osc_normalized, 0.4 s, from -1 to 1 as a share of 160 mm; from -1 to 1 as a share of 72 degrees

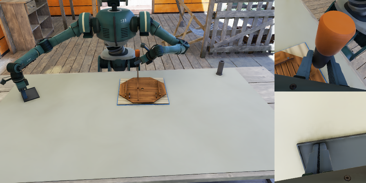R 449 -597 15, 0 0 -100, -82 -57 0, 2. L 274 150 149, -51 -61 -60, -77 64 0, 29. Base. Camera 1610 95 793, -83 3 -55, 5 100 -1

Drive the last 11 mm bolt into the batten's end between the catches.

[0.000, 0.000, 0.000, 0.000, 0.000, 0.000, 0.99, -0.001, 0.000, -0.032, 0.000, 0.000, 0.000, 1.00, 0.000, 0.000, 0.000]
